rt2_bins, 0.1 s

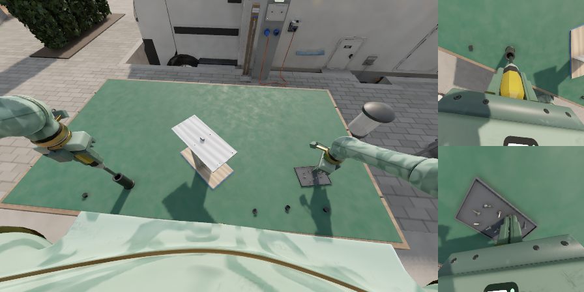R 447 -435 15, 0 0 -100, 89 -46 0, 2. L 295 444 247, 1 0 -100, 22 -98 0, 33. Base. Head 5 57. Camera 112 7 676, 55 5 -84, 9 -100 0

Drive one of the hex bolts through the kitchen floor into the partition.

0 128 128 128 128 128 128 255 129 121 141 126 129 126 255 128 128 128 128 128
